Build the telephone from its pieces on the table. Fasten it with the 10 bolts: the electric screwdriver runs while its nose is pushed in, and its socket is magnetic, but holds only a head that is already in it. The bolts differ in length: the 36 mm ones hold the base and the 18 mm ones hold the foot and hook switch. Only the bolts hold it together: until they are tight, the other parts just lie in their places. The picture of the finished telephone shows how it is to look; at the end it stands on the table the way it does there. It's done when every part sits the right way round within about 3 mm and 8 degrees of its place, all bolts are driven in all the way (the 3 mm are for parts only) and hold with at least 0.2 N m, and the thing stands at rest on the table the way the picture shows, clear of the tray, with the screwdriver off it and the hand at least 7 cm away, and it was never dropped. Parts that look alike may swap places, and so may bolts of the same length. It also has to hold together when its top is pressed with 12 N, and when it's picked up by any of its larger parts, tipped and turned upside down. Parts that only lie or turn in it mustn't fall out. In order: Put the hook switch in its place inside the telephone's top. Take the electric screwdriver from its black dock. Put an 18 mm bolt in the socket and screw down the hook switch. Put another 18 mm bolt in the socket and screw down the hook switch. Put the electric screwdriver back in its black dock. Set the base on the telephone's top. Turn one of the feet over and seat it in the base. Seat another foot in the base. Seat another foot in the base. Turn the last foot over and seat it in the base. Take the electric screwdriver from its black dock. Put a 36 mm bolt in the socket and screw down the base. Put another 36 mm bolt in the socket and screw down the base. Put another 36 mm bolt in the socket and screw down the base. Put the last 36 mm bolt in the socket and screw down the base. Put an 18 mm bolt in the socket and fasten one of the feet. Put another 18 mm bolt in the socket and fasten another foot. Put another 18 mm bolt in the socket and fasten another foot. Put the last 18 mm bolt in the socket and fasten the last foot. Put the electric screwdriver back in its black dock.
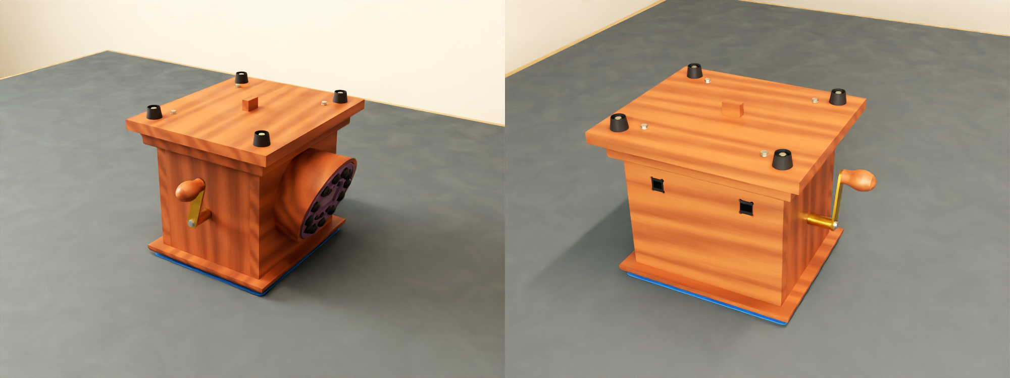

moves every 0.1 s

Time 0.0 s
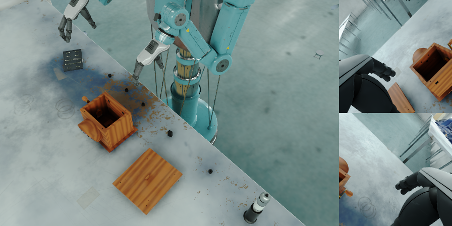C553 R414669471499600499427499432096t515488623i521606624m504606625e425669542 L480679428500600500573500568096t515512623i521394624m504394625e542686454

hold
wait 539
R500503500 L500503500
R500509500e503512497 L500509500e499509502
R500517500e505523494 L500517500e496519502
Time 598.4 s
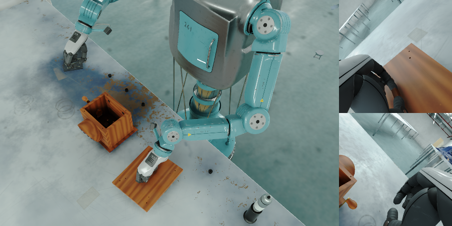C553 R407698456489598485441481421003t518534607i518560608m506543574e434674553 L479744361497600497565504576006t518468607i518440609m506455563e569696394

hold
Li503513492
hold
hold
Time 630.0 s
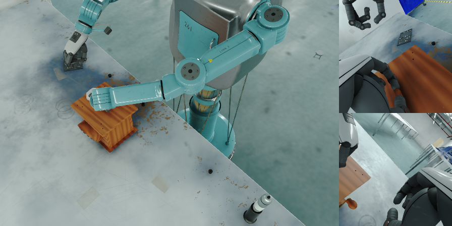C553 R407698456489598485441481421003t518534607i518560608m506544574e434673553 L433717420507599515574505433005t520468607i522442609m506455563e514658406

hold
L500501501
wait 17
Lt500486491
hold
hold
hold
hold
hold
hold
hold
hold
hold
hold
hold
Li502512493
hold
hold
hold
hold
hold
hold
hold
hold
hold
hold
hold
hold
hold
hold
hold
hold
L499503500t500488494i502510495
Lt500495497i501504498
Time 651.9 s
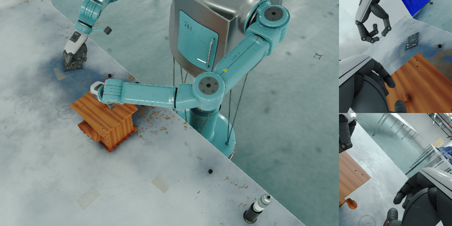C553 R407698456489598485441481421003t518534607i518560608m506543574e435673553 L438708418491599512574514435016t517475607i517431608m506457574e526657389

L520499492497496518500
L522499492497495517500
L523500490497493516500e542503474
L525502488496491515500
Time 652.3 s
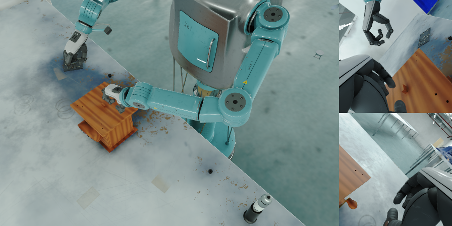C553 R407698456489598485441481421003t518534607i518560608m506544574e435673553 L446707414466594504575529441016t517475607i517432608m506457574e545660377

L527504487495490514500
L529508487495489513500
L530510485494488512500
L531512482493486510500
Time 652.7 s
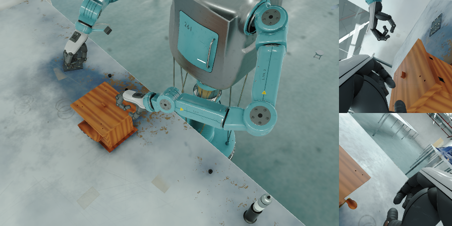C553 R407698456489598485441481421003t518534607i518560608m506544574e434673553 L458710408451586489578538450016t517475607i517432608m506457574e564668373

L531513479492485508500
L532514479491484506500
L534516479491483505500
L536518479492483503500
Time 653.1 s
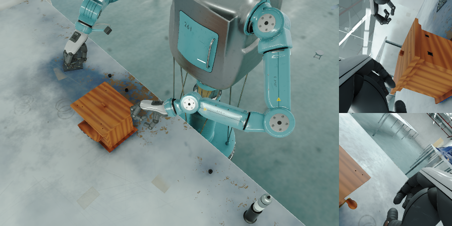C553 R407698456489598485441481421003t518534607i518560608m506544574e434673553 L472716399449580468585540465016t517475607i517432608m506457574e583683381

L537520478492482501500
L536520479492482499500
L536521480492482498500
L537521480493482496500
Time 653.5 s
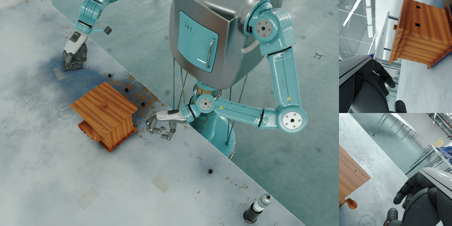C553 R407698456489598485441481421003t518534607i518560608m506544574e434674553 L488724390461576449592536483016t517475607i517432608m506457574e598690390

L538521481494483495500
L539521482495483494500
L539521483495482493500e518502513
L540521485496482492500
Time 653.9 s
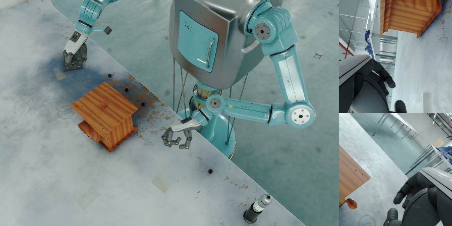C553 R407698456489598485441481421003t518534607i518560608m506544574e434673553 L506733382482575436596527505016t517475607i517432608m506457574e607691397

L540521486498483492500
L539520487499483491500
L538519488500483490500
L538519490501483490500
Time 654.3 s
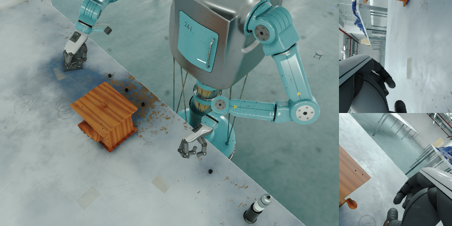C553 R407698456489598485441481421003t518534607i518560608m506544574e434673553 L523741377508576435595515528016t517475607i517432608m506457574e613691401

L538520491502484491500
L534520493502486492500
L527520495501489493500
L516516497501493496500
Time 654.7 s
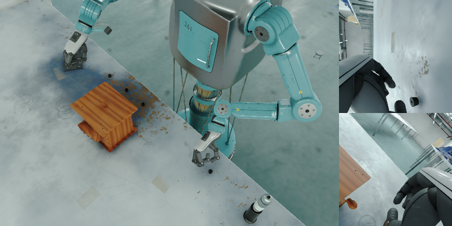C553 R407698456489598485441481421003t518534607i518560608m506544574e434673553 L537749375527575440589504545016t517475607i517432608m506457574e615692405

L507512499500496498500
L502507499
hold
L500500500
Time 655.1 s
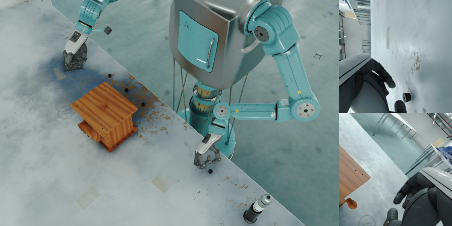C553 R407698456489598485441481421003t518534607i518560608m506544574e434673553 L538752375529575440588503547016t517475607i517432608m506457574e615693406

Le499498496
hold
hold
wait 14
L500501500
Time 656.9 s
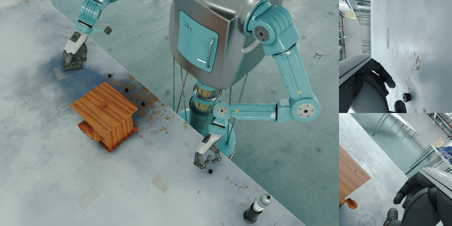C553 R407698456489598485441481421003t518534607i518560608m506544574e434673553 L538752375529575440588503547016t517475607i517432608m506457574e615692405

L501503498
L501506496
L503509494
L503511492
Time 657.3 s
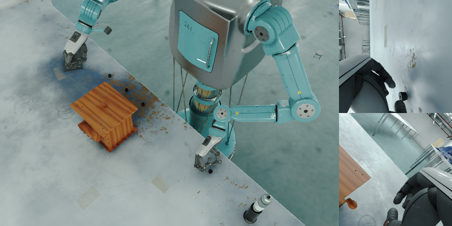C553 R407698456489598485441481421003t518534607i518560608m506544574e434673553 L539754373529575440588503547016t517475607i517432608m506457574e615692405

L503511492
L502509494t500499500
L502507496t500498499i500503499m500500499
L501504497t501496498i501505498m500500497
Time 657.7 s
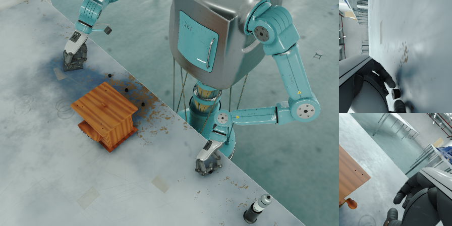C553 R407698456489598485441481421003t518534607i518560608m506543574e434673553 L540758371529575440588503547014t516474606i517433607m506457574e614692405

Lt501496499i501505498
L500502499t501496500m500500497
Li500502500m500500497
Lt501497500i500502500m500500497
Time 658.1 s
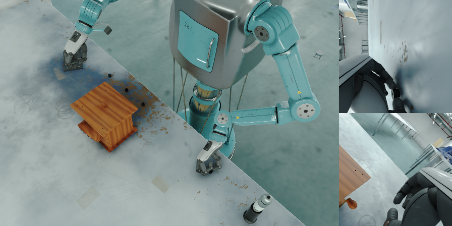C553 R407698456489598485441481421003t518534607i518560608m506544574e434673553 L540758370529575440588503547009t516470605i518437606m506457570e614692405

Li500502500m500500497
Lt502497500i501503500m500500497
Li500503500m500500497
Lt501497500m500500497
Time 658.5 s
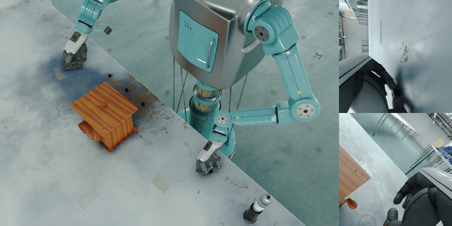C553 R407698456489598485441481421003t518534607i518560608m506544574e434673553 L540758370529575440588503547005t517468605i518439606m506457566e614692405

Lt501497500i500503500m500500497
Lm500499498
Lt501497500i500503500
Li500504499m500498499
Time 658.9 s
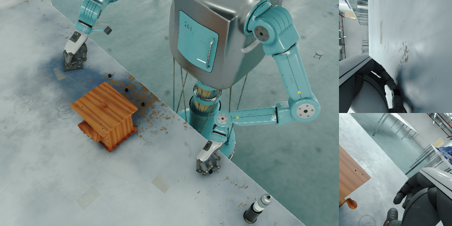C553 R407698456489598485441481421003t518534607i518560608m506544574e434673553 L540758370529575440588504547004t517466605i518440607m506456563e614692405

Lm500499499
Lt502497499i501504499
hold
L501501500
